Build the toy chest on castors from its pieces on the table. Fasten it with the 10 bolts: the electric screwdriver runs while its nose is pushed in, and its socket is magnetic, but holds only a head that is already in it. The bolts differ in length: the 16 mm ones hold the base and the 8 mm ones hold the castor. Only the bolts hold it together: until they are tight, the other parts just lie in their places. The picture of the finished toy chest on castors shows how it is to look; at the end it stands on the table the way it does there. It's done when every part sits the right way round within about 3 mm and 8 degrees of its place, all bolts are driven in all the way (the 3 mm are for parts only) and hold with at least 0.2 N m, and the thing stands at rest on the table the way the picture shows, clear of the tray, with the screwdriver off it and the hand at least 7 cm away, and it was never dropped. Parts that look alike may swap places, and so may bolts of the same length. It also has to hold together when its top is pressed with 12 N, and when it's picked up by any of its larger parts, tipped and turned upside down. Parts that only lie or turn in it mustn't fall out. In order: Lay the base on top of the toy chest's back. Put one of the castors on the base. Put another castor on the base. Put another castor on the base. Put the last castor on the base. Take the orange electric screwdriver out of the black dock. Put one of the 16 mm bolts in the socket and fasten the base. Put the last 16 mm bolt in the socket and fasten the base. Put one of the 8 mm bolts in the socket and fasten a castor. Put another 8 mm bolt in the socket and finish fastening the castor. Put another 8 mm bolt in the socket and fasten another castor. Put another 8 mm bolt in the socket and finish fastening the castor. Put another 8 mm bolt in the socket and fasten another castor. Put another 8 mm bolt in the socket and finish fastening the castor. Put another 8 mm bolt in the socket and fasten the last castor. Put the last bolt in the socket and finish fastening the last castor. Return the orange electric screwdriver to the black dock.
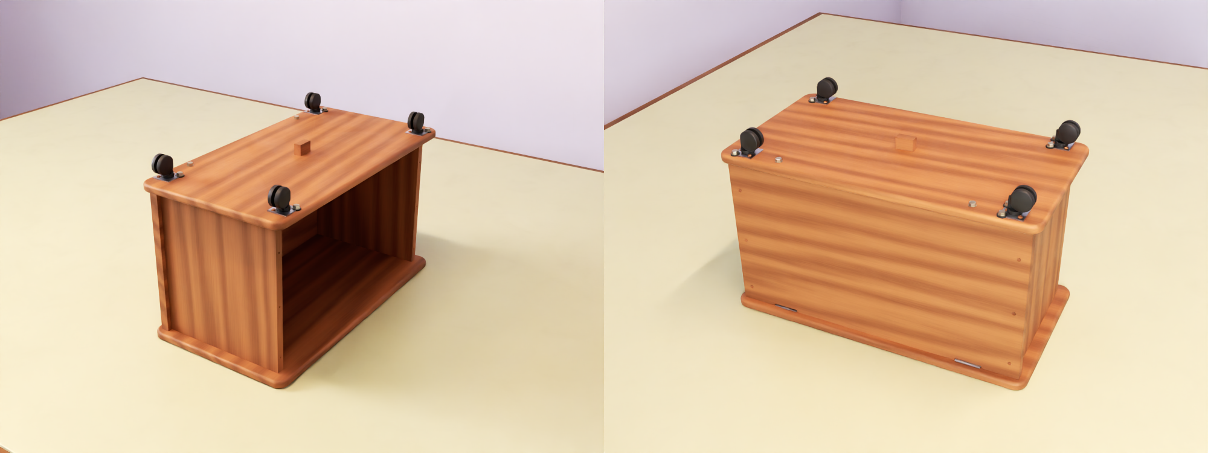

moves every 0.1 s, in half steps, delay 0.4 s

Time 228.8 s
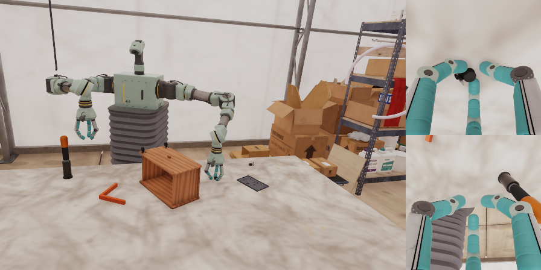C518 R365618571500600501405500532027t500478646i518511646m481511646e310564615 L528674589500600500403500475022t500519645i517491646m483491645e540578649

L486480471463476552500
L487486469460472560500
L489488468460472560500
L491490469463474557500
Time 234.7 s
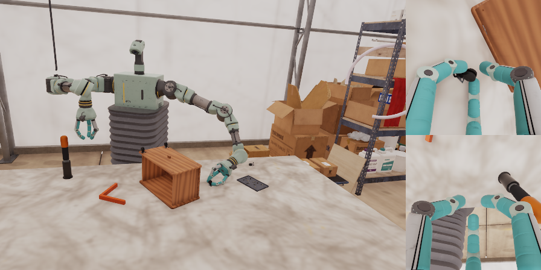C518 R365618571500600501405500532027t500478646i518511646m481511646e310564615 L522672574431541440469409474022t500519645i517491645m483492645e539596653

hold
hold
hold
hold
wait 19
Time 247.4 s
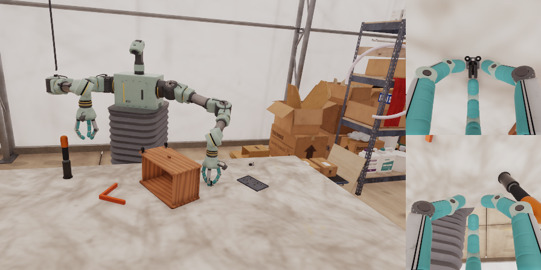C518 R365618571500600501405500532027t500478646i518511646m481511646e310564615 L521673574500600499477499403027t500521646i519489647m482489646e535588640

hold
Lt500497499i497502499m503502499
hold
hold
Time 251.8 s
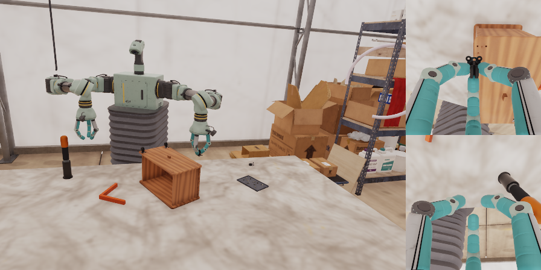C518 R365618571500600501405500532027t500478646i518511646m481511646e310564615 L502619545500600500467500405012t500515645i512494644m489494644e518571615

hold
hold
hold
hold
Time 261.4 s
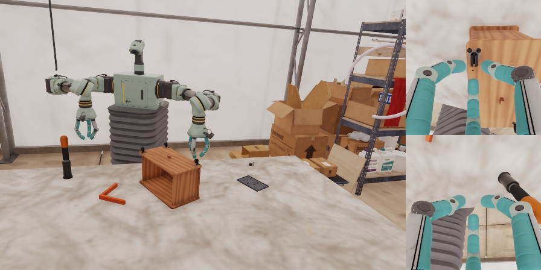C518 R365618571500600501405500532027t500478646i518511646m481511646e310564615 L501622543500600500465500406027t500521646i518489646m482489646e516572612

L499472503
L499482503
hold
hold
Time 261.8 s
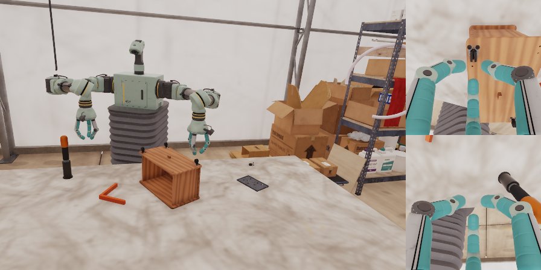C518 R365618571500600501405500532027t500478646i518511646m481511646e310564615 L501617543500600499465499406027t500521646i518489646m482489646e515569612

hold
hold
hold
B500501502
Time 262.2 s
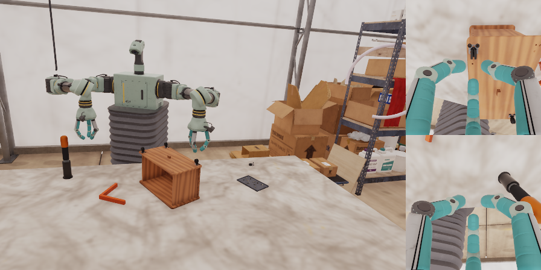C518 R365618571500600501405500532027t500478646i518511646m481511646e310564615 L501614542500600499465499406027t500521646i518489646m482489646e515567612

B499505511
B497512527
B494519544
B492526558
B491531568
B491533574
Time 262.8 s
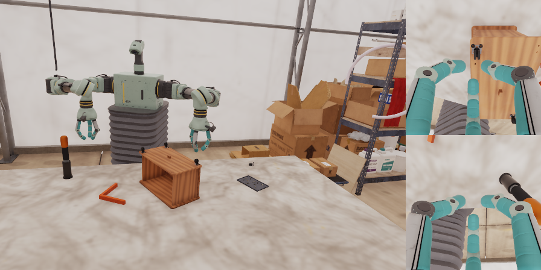C518 R368618570500600501405500531027t500478646i518511646m481511646e312564614 L504614544500600500467500406027t500521646i518489646m482489646e516567613

B490532574
B491530569
B492527560
B494521547
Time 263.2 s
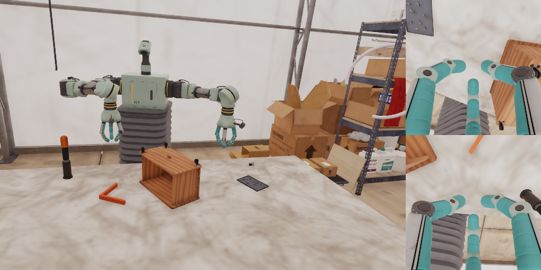C518 R401618568500600501401500515027t500478646i518511646m481511646e335564603 L540614565500600500483500401027t500521646i518489646m482489646e537567632

B496514531
B499506515
B501505513
B502510524
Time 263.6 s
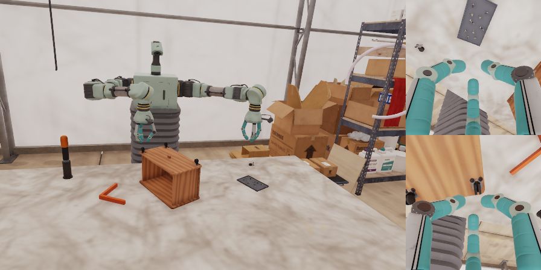C518 R437618572499600500400499496027t500478646i518511646m481511646e367564594 L574614594500600499501499400027t500521646i518489646m482489646e560567661

B503519541
B503526556
B504531567
B504533574
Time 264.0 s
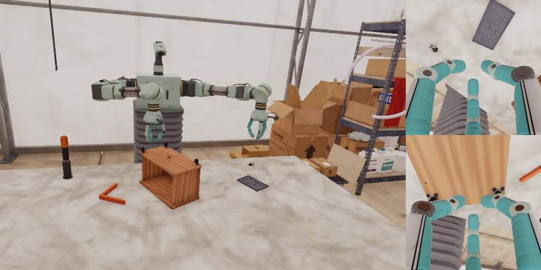C518 R446618574500600501400500491027t500478646i518511646m481511646e377564592 L582614603500600500507500400027t500521646i518489646m482489646e566567671

B504534574
B503532570
B503528562
B503521550
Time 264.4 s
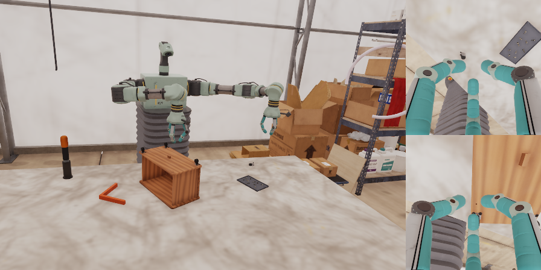C518 R479618580500600501403500475027t500478646i518511646m481511646e404564587 L608615631500600500523500403027t500521646i518489646m482489646e579567692

B502515534
B501507517
B502505512
B505508521
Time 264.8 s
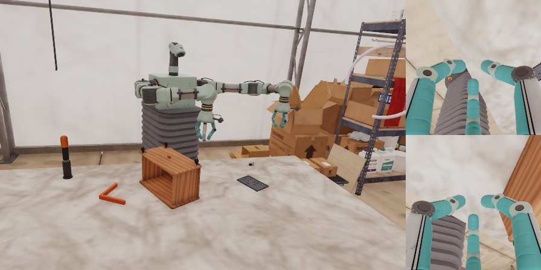C518 R514618594499600500409499458027t500478646i518511646m481511646e440564586 L631614668500600499540499408027t500521646i518489646m482489646e592567724

B509515538
B513521554
B515526566
B516529573
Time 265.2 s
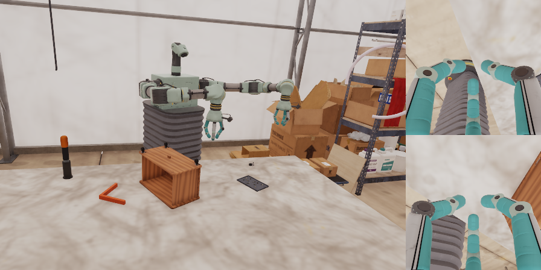C518 R522618599500600500412500452027t500478646i518511646m481511646e452564588 L635614679501600500545499411027t500521646i518489646m482489646e594567735

B516530574
B516529572
B514526564
B512520553
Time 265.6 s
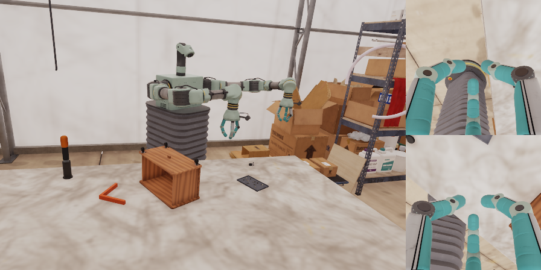C518 R550618612499600501420500439027t500478646i518511646m481511646e479564590 L649615709500600500559500419027t500521646i518489646m482489646e599567755

B508514537
B505507520
hold
hold
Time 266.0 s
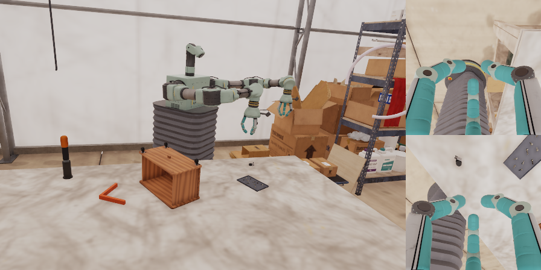C518 R580618635499600500433499425027t500478646i518511646m481511646e515564600 L659615749500600499573499432027t500521646i518489646m482489646e600567786

hold
hold
hold
hold
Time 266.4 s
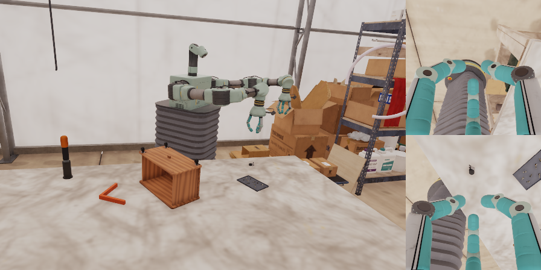C518 R587618642499600500437500422027t500478646i518511646m481511646e527564604 L660614760500600500576499435027t500521646i518489646m482489646e599567796

hold
hold
hold
hold
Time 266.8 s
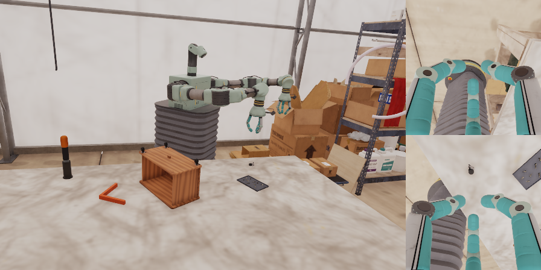C518 R587618642499600500437500422027t500478646i518511646m481511646e527564605 L660615760500600500576500435027t500521646i518489646m482489646e599567796

hold
hold
hold
hold
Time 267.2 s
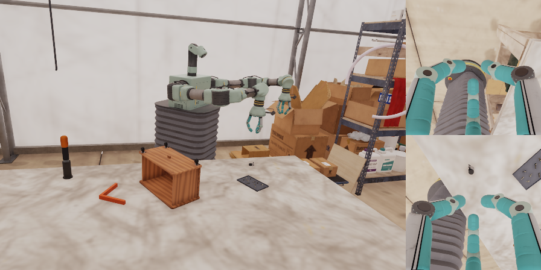C518 R587618641499600500437500422027t500478646i518511646m481511646e527564605 L660614759500600500576500435027t500521646i518489646m482489646e600567796

hold
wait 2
R496504500
R494516502
R491538504t500499500i501501500
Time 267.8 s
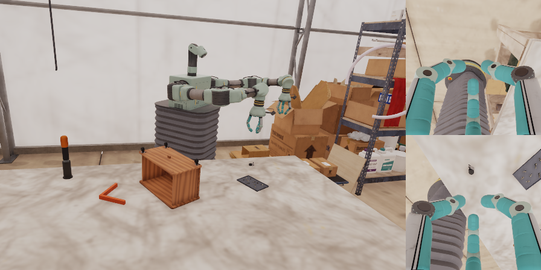C518 R587618641499600500437500422027t500478646i518511646m481511646e527564605 L660614759500600500576500435027t500521646i518489646m482489646e600567796

R485562506
R482588508i502501500m499501500
R480610510
R480620510t500499500
R480618508m499500500
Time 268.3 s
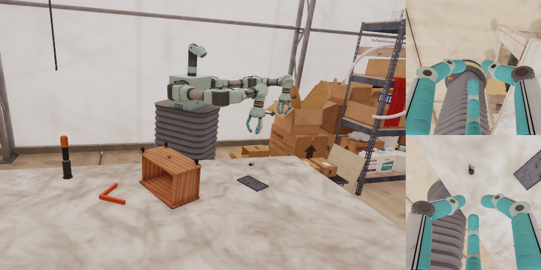C518 R586620642499600500437500422028t500478646i518511646m481511646e527566604 L660614759500600500576499435027t500521646i518489646m482489646e600567796

R482602508
R485576506
R489548505
R493526503
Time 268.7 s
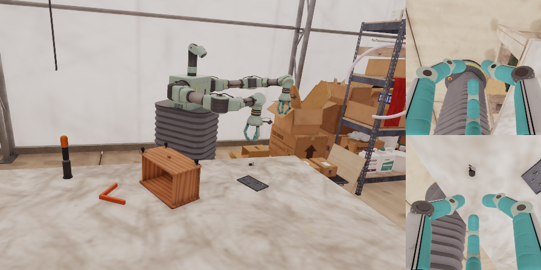C518 R584635643499600500437500422030t500477646i520512646m480512646e526575604 L660614759500600500576500435027t500521646i518489646m482489646e600567796

hold
hold
hold
hold
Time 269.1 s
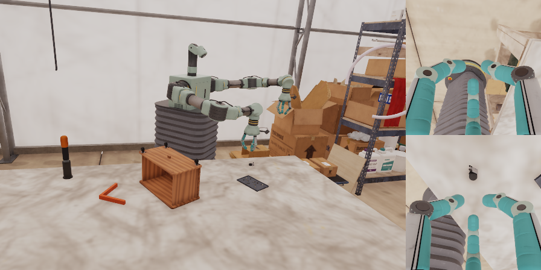C518 R582649644499600500437500422031t500477646i520512646m480512646e525584604 L660614759500600500576500435027t500521646i518489646m482489646e600567796

hold
hold
hold
hold
hold
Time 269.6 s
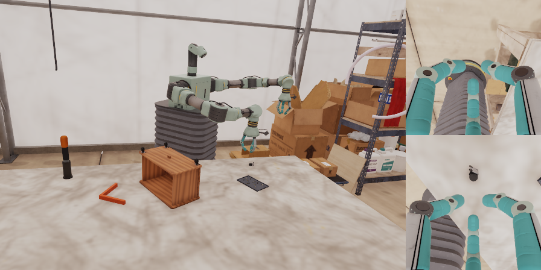C518 R582650644499600500437500422031t500477646i520512646m480512646e525585604 L660614759500600500576500435027t500521646i518489646m482489646e600567796

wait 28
R497498499500496500500
R498502501500488500500
R498506501500474500500e504508505
R500514500499456498500
R500520500499438498500
R503528501500422500500
R503530501500410500500
R503534501500402500500
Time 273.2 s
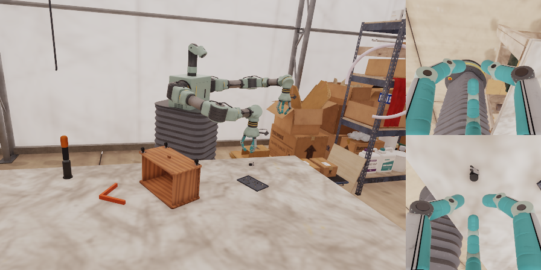C518 R582651644499600500443500418031t500477646i520512646m480512646e525585604 L660614759500600500576499435027t500521646i518489646m482489646e600567796

R504534498502398499500
R504534498502398499500
R504532498502398499500
R503532501500398500500
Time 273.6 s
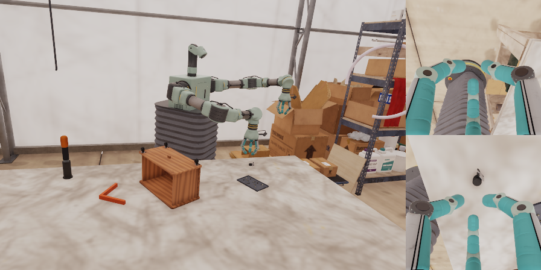C518 R583655645499600500479500402031t500477646i520512646m480512646e526586604 L660614759500600500576500435027t500521646i518489646m482489646e600567796

R503530501499400498500
R501528502500408500500e510508513
R500524500500422500500
R501518502500442500500
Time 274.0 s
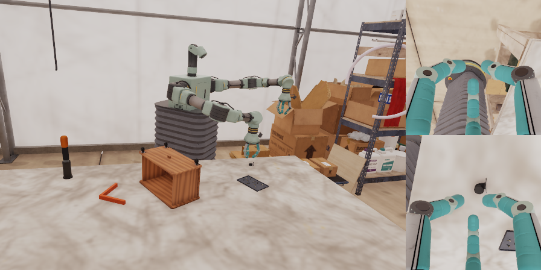C518 R584661645499600500531501405031t500477646i520512646m479512646e527585605 L660614759500600500576500435027t500521646i518489646m482489646e600567796

R501512502500460500500
hold
hold
R497498499
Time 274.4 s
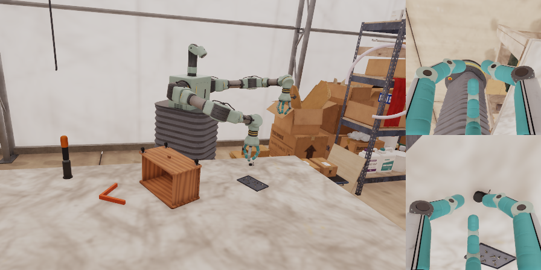C518 R584665645499600500571501429031t500477646i520512646m479512646e528586607 L660614759500600500576500435027t500521646i518489646m482489646e600567796

hold
hold
hold
hold
